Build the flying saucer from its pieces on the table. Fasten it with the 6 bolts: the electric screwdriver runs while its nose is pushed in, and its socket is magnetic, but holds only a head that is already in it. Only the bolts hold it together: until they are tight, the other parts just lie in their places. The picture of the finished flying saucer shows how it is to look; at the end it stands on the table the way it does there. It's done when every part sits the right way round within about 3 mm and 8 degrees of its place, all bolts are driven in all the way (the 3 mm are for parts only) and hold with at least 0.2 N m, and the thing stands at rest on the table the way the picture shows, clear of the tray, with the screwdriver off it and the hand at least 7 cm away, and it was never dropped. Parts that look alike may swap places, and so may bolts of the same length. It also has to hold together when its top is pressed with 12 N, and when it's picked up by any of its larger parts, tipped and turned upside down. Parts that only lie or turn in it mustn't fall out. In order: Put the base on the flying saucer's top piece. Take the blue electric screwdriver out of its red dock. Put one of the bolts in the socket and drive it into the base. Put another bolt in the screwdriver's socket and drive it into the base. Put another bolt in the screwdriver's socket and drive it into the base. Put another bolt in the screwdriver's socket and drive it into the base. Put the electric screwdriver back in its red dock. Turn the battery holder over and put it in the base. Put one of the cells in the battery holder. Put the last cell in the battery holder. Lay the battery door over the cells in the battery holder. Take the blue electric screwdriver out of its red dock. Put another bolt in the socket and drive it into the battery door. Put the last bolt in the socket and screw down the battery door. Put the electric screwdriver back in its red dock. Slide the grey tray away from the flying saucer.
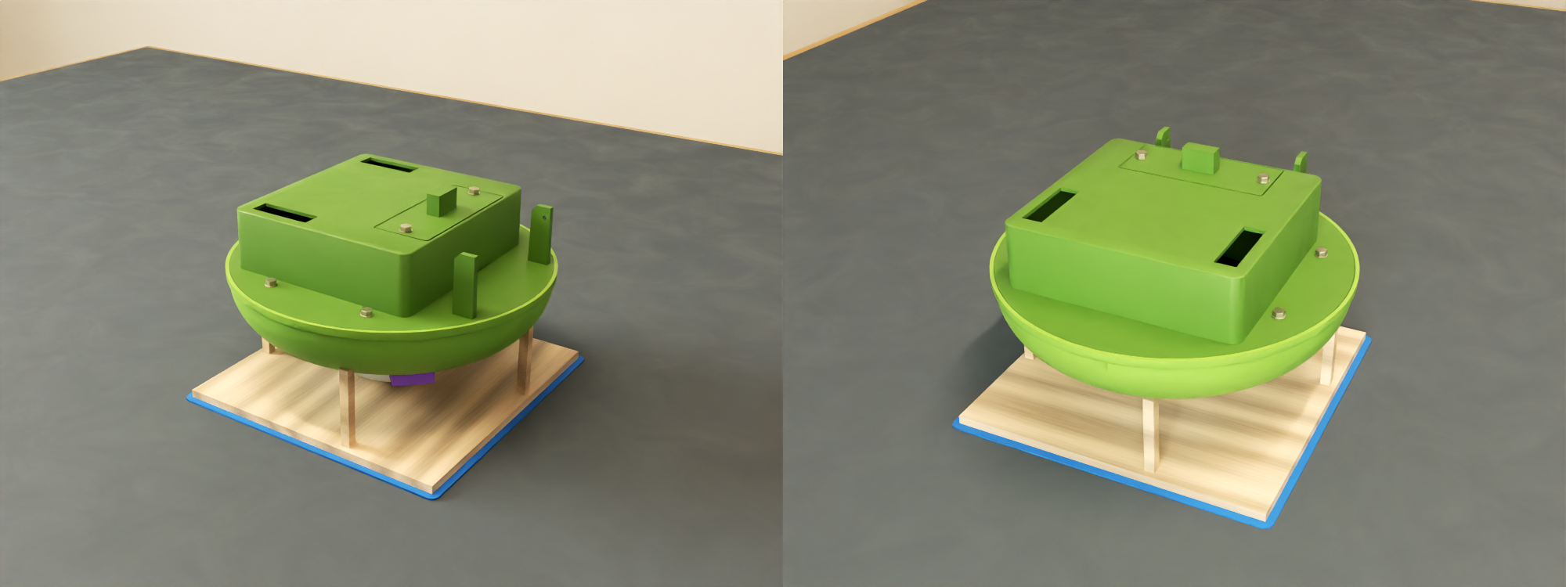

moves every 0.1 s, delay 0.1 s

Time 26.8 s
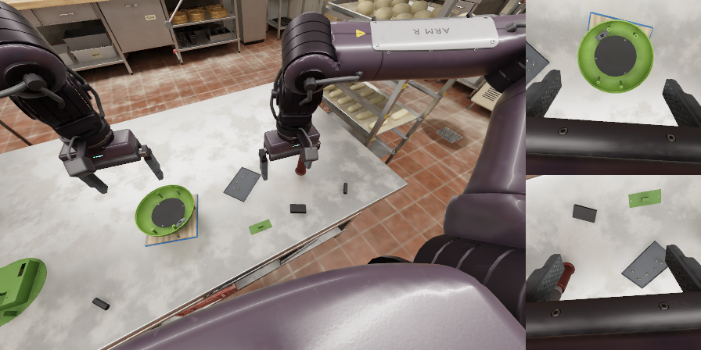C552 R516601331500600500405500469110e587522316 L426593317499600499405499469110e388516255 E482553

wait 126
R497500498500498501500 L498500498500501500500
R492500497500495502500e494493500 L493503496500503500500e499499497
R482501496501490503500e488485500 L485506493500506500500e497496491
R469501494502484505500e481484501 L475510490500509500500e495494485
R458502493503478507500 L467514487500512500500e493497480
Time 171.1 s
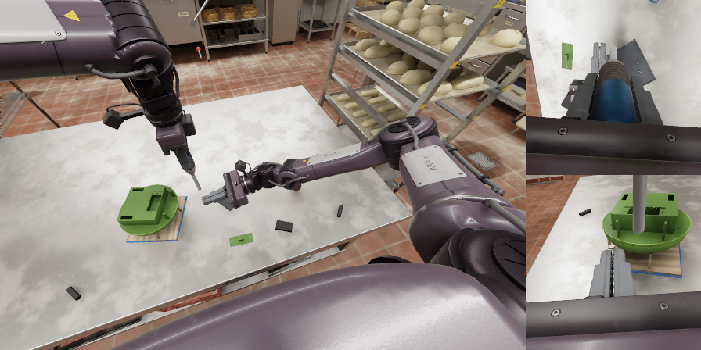C552 R454634328407522470469500595002e576569324 L453593334499600500469500595034e413507272 E482553

L503500489
L504502486
L505504485
L504505489
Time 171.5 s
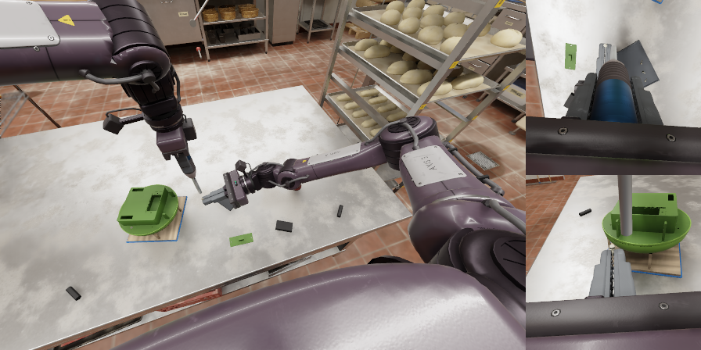C552 R454634328407522470469500595002e576569324 L454594331499600500469499595034e411508271 E482553

L502505494
R500499499 L500503497
L499501498
L499500499
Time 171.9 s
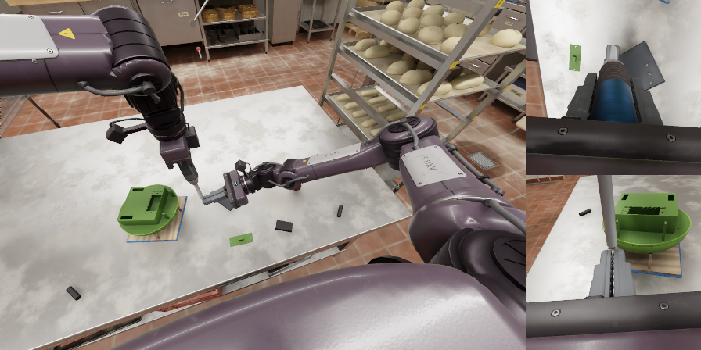C552 R454634328407522470469500595002e576569324 L455597328499600500469500595034e409509271 E482553

hold
L500499498
L500499497
R500498499 L500500497500503500500
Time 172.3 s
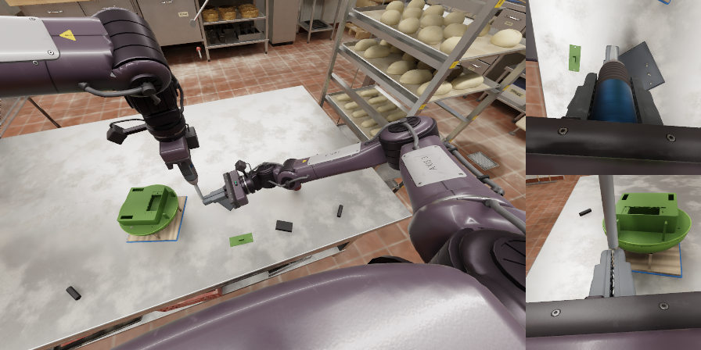C552 R454634328407522470469500595002e576569324 L455597328499600500469499595034e409509271 E482553

L501500498500506500500
L500499499500510501500
R500498499500499501500 L500499500500515500500
L499500499500519500500e504496500
